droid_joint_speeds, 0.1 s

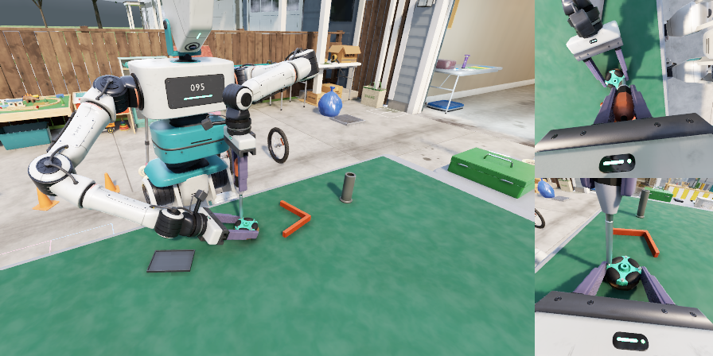R joints 56 42 -88 88 -44 37 -88, 442 -5 18, -1 89 -46, 100 0 -1, 77. L joints 108 11 -104 96 -73 79 -20, 410 -3 162, -1 0 -100, -99 17 1, 30. Torso joints 321. Base. Camera 1038 -371 583, -70 53 -48, 59 81 2

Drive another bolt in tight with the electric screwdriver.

[0.00, 0.00, 0.00, 0.00, 0.00, 0.00, 0.01, 0.48, -0.02, 0.00, -0.01, -0.01, -0.02, -0.01, -0.01, 0.84, 0.000, 0.000, 0.000, 0.00]
